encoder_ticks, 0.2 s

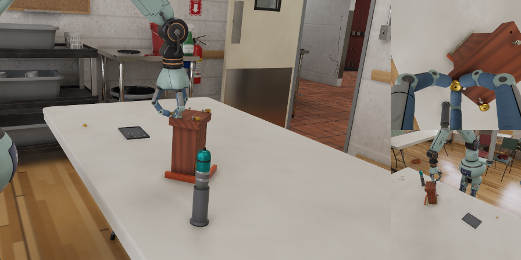R joints 8 36 97 5 39 22, 542 -65 197, 7 4 -100, 83 -56 4, 15, tips 0 -16 132, 13 7 132, -13 7 132. Torso joints 321. Base. Camera 31 -1029 494, 50 82 -29, 86 -51 6
2140,2455,3150,2106,2496,2301,15,0,-16,132,13,7,132,-13,7,132,321,0,0,2048

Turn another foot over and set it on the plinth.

2140,2457,3150,2107,2493,2300,0,0,-13,130,9,5,129,-8,4,129,321,0,0,2048
